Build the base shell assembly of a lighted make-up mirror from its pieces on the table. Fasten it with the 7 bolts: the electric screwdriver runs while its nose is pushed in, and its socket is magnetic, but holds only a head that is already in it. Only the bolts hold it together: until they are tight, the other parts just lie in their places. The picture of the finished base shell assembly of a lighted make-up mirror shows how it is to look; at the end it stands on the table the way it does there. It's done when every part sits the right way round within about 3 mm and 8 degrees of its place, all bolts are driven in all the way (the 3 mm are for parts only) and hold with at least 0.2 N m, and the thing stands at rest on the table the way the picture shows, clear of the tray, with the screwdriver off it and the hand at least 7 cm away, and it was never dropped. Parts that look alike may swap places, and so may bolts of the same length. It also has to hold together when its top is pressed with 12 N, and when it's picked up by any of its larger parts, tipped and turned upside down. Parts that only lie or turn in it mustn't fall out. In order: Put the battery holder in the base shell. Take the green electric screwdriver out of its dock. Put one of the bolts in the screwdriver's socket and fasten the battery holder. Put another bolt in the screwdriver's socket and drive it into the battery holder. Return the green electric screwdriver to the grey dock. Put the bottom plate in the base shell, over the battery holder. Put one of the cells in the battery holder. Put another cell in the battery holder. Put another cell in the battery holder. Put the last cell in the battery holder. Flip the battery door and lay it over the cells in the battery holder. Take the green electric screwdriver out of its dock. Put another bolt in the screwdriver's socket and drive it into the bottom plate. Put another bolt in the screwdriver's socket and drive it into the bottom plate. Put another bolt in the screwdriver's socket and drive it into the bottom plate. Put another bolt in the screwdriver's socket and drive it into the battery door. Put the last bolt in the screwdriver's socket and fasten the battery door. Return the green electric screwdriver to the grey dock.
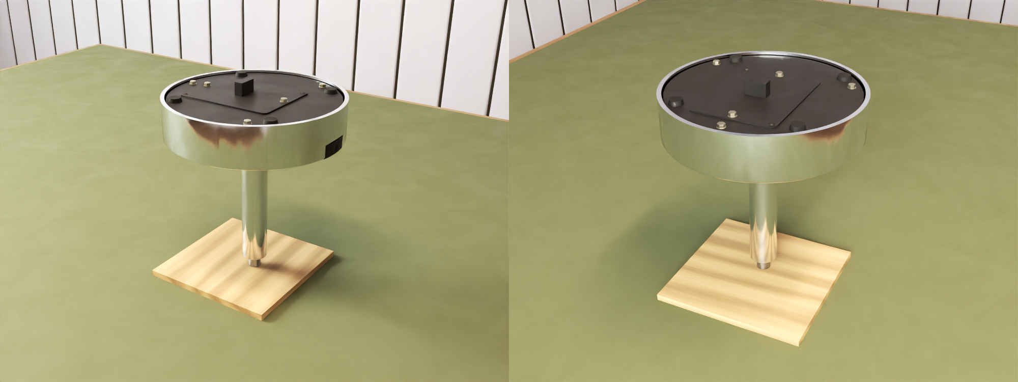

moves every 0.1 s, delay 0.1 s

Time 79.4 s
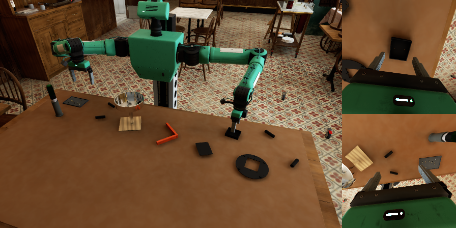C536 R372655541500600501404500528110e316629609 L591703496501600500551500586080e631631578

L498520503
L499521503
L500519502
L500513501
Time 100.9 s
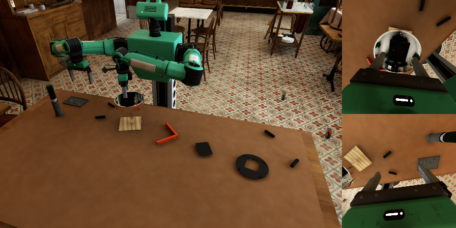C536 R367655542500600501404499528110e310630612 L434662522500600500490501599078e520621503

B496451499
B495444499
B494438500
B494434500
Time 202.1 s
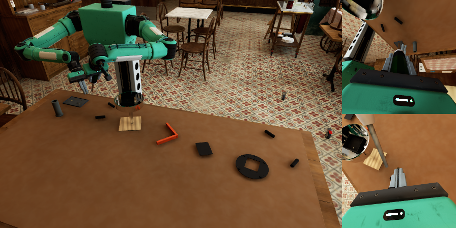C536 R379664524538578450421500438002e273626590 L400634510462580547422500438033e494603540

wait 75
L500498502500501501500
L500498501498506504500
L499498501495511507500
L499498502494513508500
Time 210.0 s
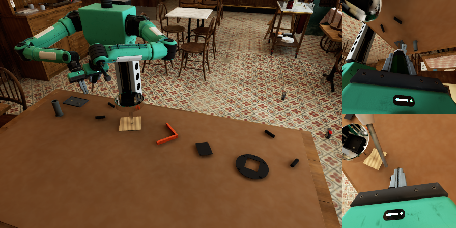C536 R379664524538578450421500438002e273626590 L400634510462579548417493445033e494604540

L500499502494513508500
L500498502494513508500
L499498502494513508500
L499498502493513508500
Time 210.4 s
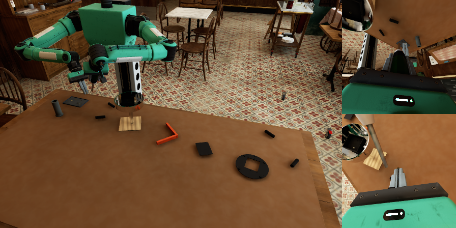C536 R379664524538578450421500438002e273626590 L400634510462579548409479463033e493606540

L499497501494511507500
L500497501497507504500
hold
hold
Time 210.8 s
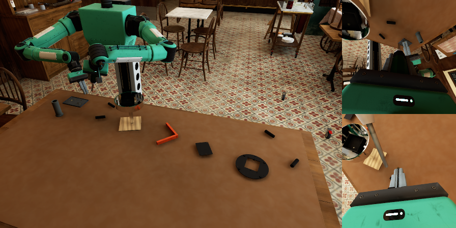C536 R379664524538578450421500438002e273626590 L400634510462579548408471475033e493607540

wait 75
R501499502
R504499504
R508499507 L499498502500499500500
R512499509
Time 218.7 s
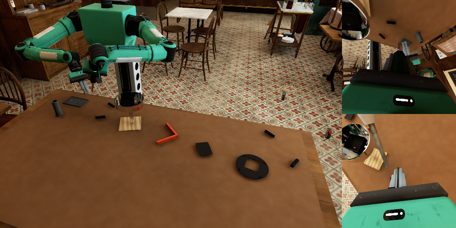C536 R381664525538578450421500438002e274626589 L400634510462579548408471474033e493607540

R514499510
R511498507 L500498501
R506497504501500499500
R502497502
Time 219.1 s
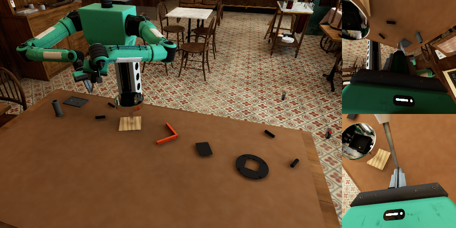C536 R386664528539578451421500438002e277627587 L400634510462579548408471474033e493607540

R500498501500500500500
hold
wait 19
R499498502
hold
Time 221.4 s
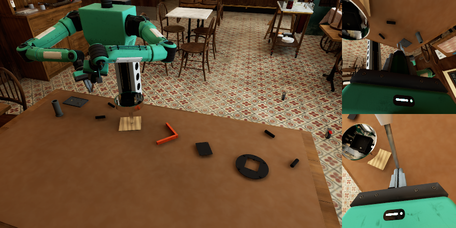C536 R386664528539578451421500438002e277626587 L400634510462579548408471474033e493607540

R500497501
R500496499
R500496499
R500498501
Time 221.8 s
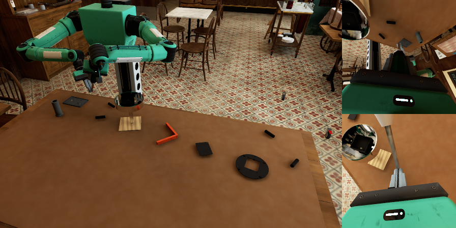C536 R386663527539578451421500438002e278626587 L400634510461579547408471474033e493607540

hold
hold
hold
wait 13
R500499501500500500514
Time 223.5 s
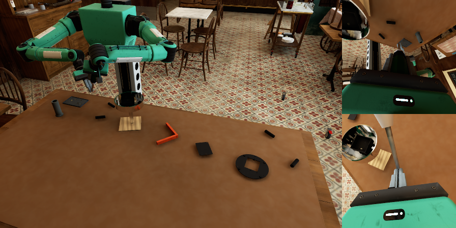C536 R386663527539578451421500438002e278626586 L400634510462579548408471474033e493607540

R500499501500500500510
hold
hold
R498501503 L500496501
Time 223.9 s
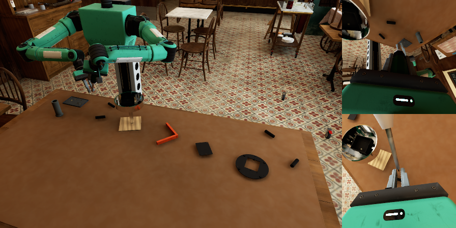C536 R386663527539578451421500438012e278626586 L400634510462579548408471474033e493607540

R496506506 L503492498
R490506511503500502500 L509489497498500498500
R481499518509500508500 L518487499494500496500
R473490522516500514500 L529488502489500492500e518483508
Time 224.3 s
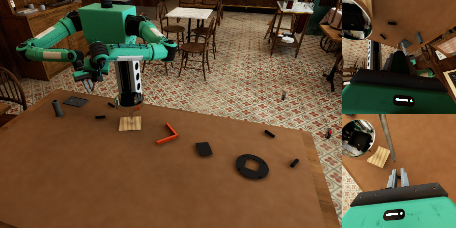C536 R382664531535583456421500438012e276624587 L404631509464582545407473475033e495605541

R470484523522500518500 L540491507484500487500
R468481522525500520500 L547495510480500484500
R469481520525500519500 L549498510479500483500
R472485517521500516500 L547502510480500483500
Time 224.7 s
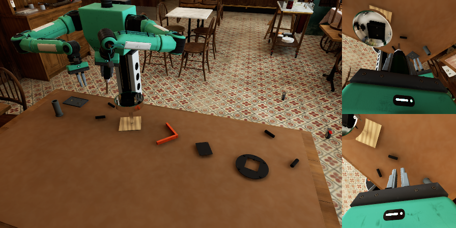C536 R369658540510599486421500438012e278609583 L423629512484597519403488480033e509597549

R478491513514500511500 L543508512482500485500
R486496509507500506500 L533513511487501489500
R493497505 L518518507494500494500
L506518503498500498500
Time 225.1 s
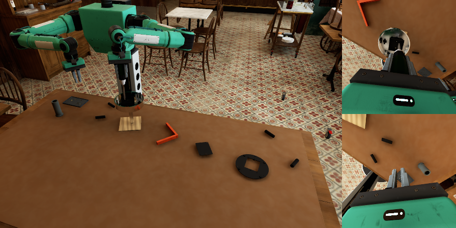C536 R363655543500600499421499438012e278605582 L437635515500600500402500482033e519597557

L500513501
L499506502
L499501503
hold
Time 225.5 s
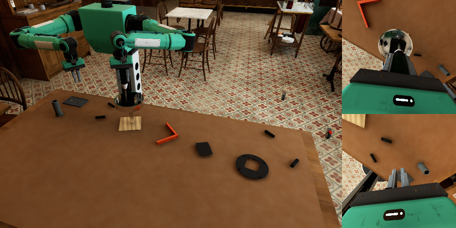C536 R363655543500600500421500438012e278605582 L437640515500600500402500482033e519599557

hold
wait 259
L499498501
L495498500e495497496
Re501503500 L491498499
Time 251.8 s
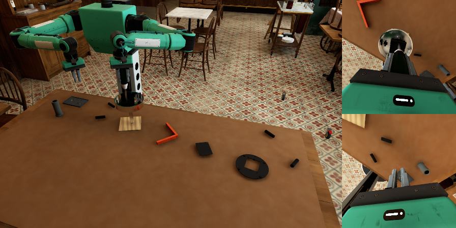C536 R363655543500600500421500438012e278604582 L437640515500600500402500482033e519599557

L488497498
L487498497
L489497497
L492497499
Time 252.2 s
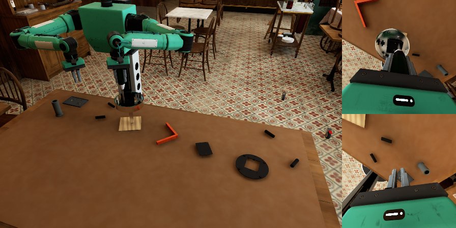C536 R363655543500600500421500438012e278605582 L432640513500600500402500482033e515599554

L495497501
L497497501
L497497501
hold
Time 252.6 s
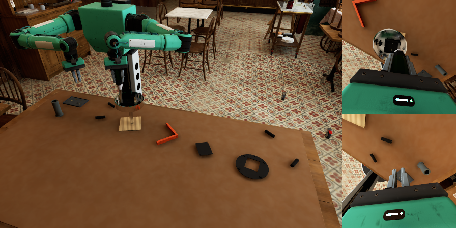C536 R363655543500600500421499438012e278605582 L431640513500600500402500482033e514599553

hold
hold
hold
hold
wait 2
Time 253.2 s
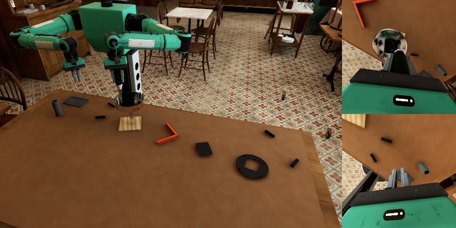C536 R363655543500600500421500438012e278605582 L431639513501600500402501482033e513599552

hold
hold
hold
hold
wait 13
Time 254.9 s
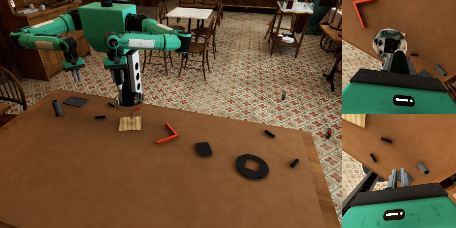C536 R363655543500600500421500438012e278605582 L431639513501600500402501482033e513599552

hold
hold
hold
hold
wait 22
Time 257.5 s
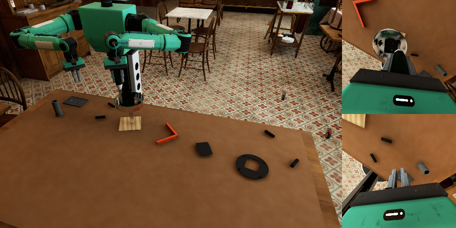C536 R363655543500600500421500438012e278605582 L431639513501600500402501482033e513599552

hold
hold
hold
hold
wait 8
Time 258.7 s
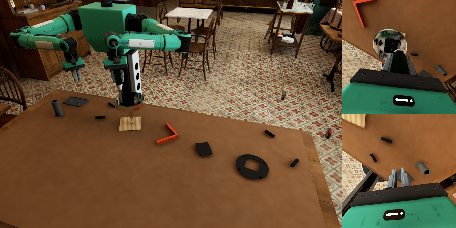C536 R363655543500600500421500438012e278605582 L431639513501600500402501482033e513599552

hold
hold
hold
hold
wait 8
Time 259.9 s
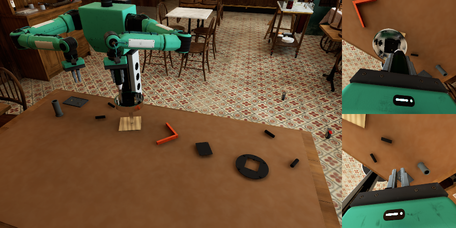C536 R363655543500600500421500438012e278605582 L431639513501600500402501482033e513599552

hold
hold
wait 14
L498498502
hold
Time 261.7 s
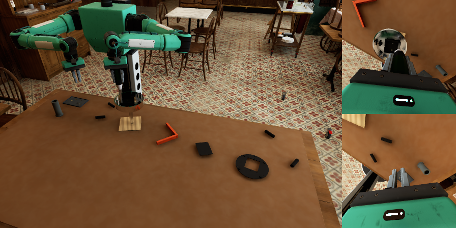C536 R363655543500600500421500438012e278605582 L431639513501600500402501482033e513599552

hold
L497498501
hold
L497498501
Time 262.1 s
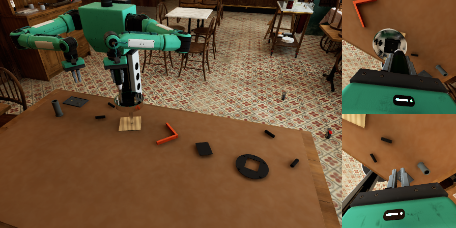C536 R363655543500600500421499438012e278605582 L430640513502600500402502482033e513599552

L497498501
hold
hold
hold
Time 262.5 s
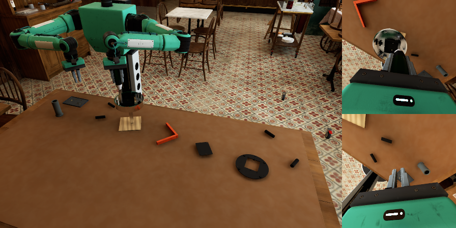C536 R363655543500600500421499438012e278605582 L430640513502600500402502482033e512599552

hold
hold
hold
hold
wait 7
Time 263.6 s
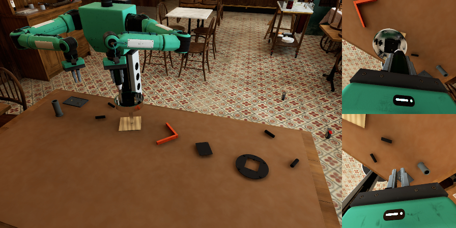C536 R363655543500600500421499438012e278605582 L430640513502600500402502482033e512599552

hold
hold
hold
hold
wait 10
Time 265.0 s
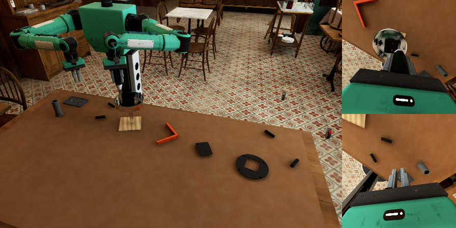C536 R363655543500600500421499438012e278605582 L430640513502600500402502482033e512599552

hold
hold
hold
hold
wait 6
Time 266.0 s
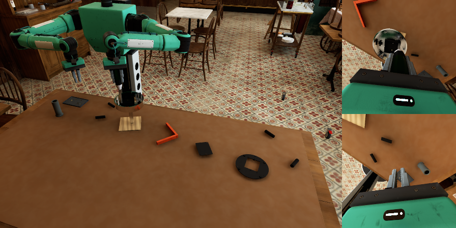C536 R363655543500600500421499438012e278605582 L430640513502600500402502482033e512599552

hold
hold
hold
hold
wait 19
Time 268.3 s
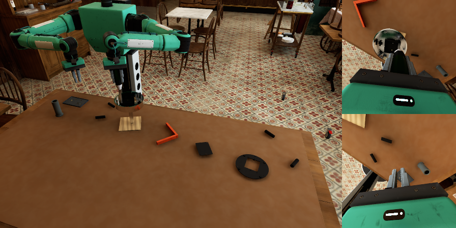C536 R363655543500600500421499438012e278605582 L430640513502600500402502482033e512599552

hold
hold
hold
hold
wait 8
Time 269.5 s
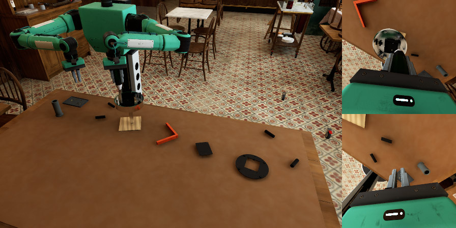C536 R363655543500600500421499438012e278605582 L430640513502600500402502482033e512599552

hold
hold
hold
hold
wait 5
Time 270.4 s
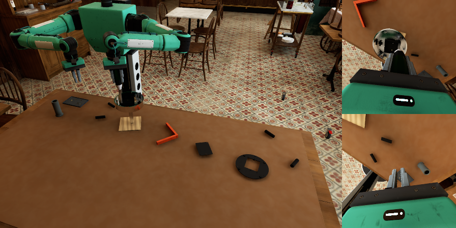C536 R363655543500600500421499438012e278605582 L430640513502600500402502482033e512599552

hold
hold
hold
hold
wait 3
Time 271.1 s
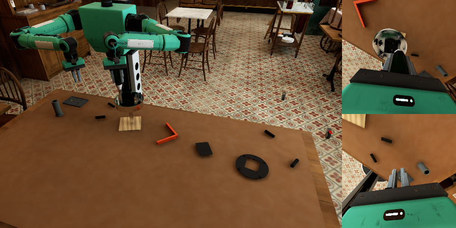C536 R363655543500600500421499438012e278605582 L430640513502600500402502482033e512599552

hold
hold
hold
hold
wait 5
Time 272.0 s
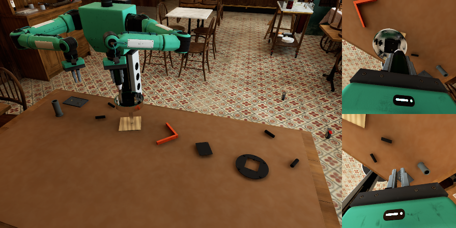C536 R363655543500600500421499438012e278605582 L430640513502600500402502482033e512599552

hold
hold
hold
hold
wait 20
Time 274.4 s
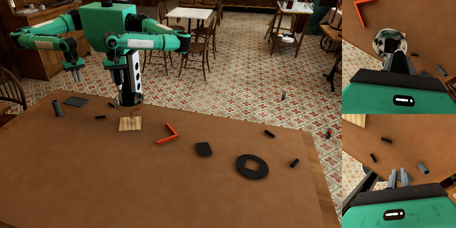C536 R363655543500600500421499438012e278605582 L430640513502600500402502482033e512599552

hold
hold
hold
hold
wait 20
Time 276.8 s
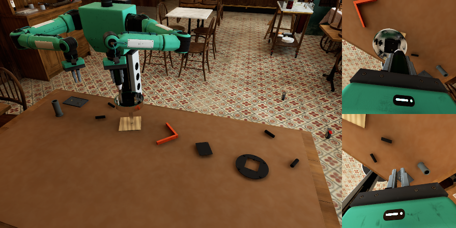C536 R363655543500600500421499438012e278605582 L430640513502600500402502482033e512599552

hold
hold
hold
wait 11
R501498501500501500540 L499497502
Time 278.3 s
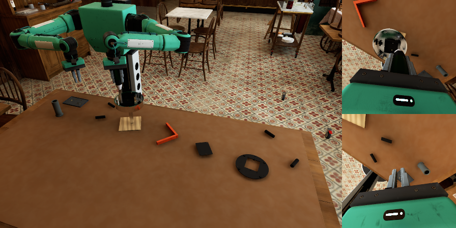C536 R363655543500600500421499438012e278605582 L430640513502600500402502482033e512599552

R507495499500504500540 L504496503
R514492497500510500540 L506490503
R522491495500519500536 L506480502
R526491494500527500500 L508472501
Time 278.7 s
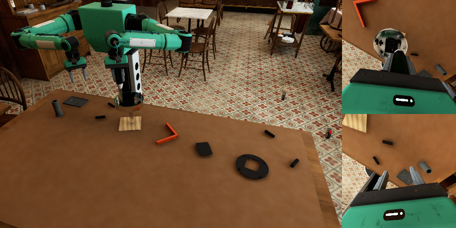C536 R369653541499600500413500451080e284604579 L432636513500600500402500482033e515598553

R527494492500532500500 L515472499
R528497491500534500500 L526477498
R529498491500535500500 L539486497
R530498492499534500500 L548494496
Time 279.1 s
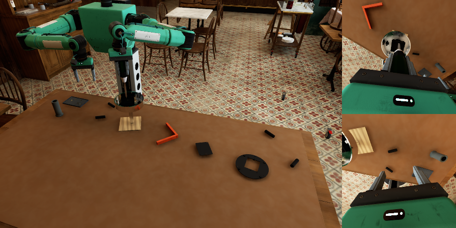C536 R381651537499600501400499498080e296604573 L443627512500600500402500482033e521595559

R530499492499534500500 L551499495
R530501493500535500500 L550503495e524500527
R529503493500535499500 L549506494499500499500
R529504493499534500500 L549509494
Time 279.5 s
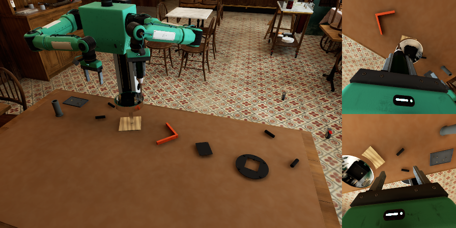C536 R394652533499600501412499548080e309604569 L465629509500600499402500482033e532596571

R528505492499534500500 L548513494
R529505492499535500500 L545515494
R529506493500534500500 L538516496
R528508493500533500500e533509498 L529514498
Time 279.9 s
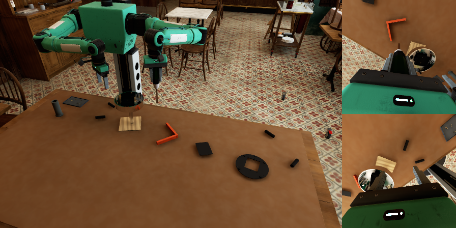C536 R407655529499600502447498585080e322605567 L484636506500600499402500482033e538597581

R525510493499532500500 L519511499
R521510495499526500500 L509506500
R516509496499516499500 L502500501
R510507498499507499500
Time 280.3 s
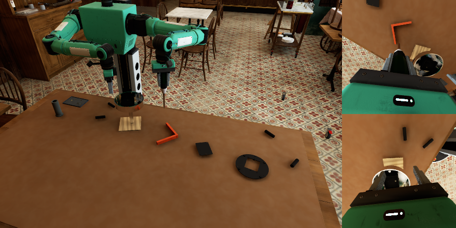C536 R417660526499600502483498598080e333608567 L490640505501600499402501482033e540598584

L499497502
R500499501
R499499501500500500500
hold
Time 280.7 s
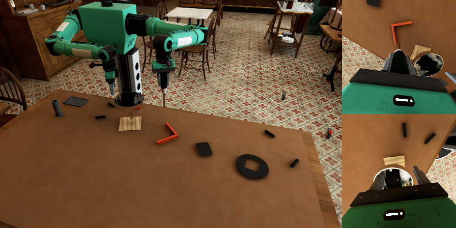C536 R418660526499600501483499599080e335609567 L490640506501600499402501482033e540598584

hold
hold
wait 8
B500501500
B500509500
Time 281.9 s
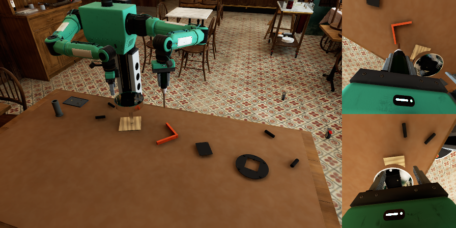C536 R418661526499600502483498599080e335609567 L490640506501600499402501482033e540598584

B500522500
B500534499
B500540500
B500538500
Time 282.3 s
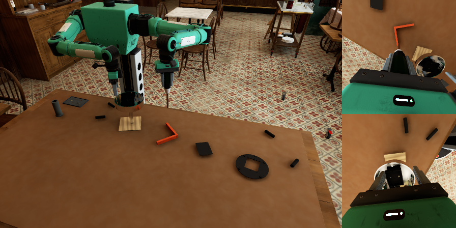C536 R427661523500600501484498599080e347609564 L500640502501600499402501482033e552598580

B500529500
B500514500
hold
hold
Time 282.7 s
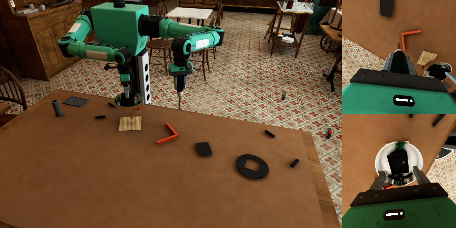C536 R438661520499600502483498599080e353609561 L511641499500600499402500482033e559598578

hold
hold
hold
hold
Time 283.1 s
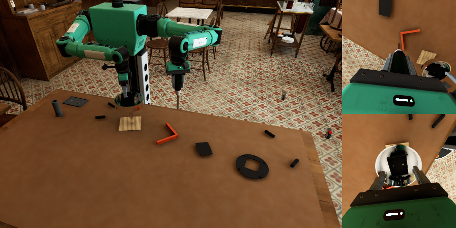C536 R437661520499600502483498599080e354609561 L510641500501600499402500482033e559598578

R497498502
hold
hold
hold
